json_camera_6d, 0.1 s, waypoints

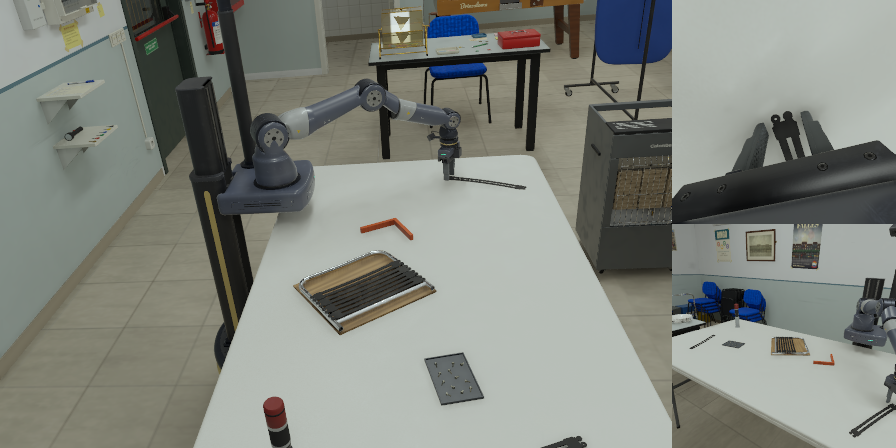R 434 -190 2285, 10 88 47, 50 -45 74, 44. Base. Camera 986, -10 -87 -48
{"arm": {"position": [0.434, -0.190, 2.285], "rotation": [-0.862, -0.165, 0.479, 0.497, -0.454, 0.739], "gripper": 0.044}, "base": [0.000, 0.000, 0.000]}

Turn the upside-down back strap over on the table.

{"arm": {"position": [0.435, -0.188, 2.286], "rotation": [-0.862, -0.165, 0.479, 0.498, -0.455, 0.739], "gripper": 0.044}, "base": [0.000, 0.001, 0.000]}
